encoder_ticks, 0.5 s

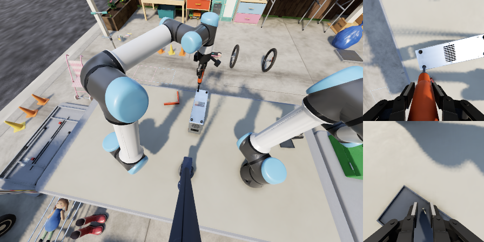R joints -57 13 122 109 93 -7, 356 -652 45, -29 33 -90, 75 66 0, 22. L joints 28 18 72 91 90 -77, 548 1 324, 0 -1 -100, -96 27 -1, 42. Camera -96 12 846, 48 9 -87, 18 -98 0
1403,2191,3435,3285,3109,1965,22,2371,2256,2870,3087,3067,1167,42

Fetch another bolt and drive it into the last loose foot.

1403,2191,3435,3285,3109,1965,22,2370,2254,2863,3078,3066,1166,33
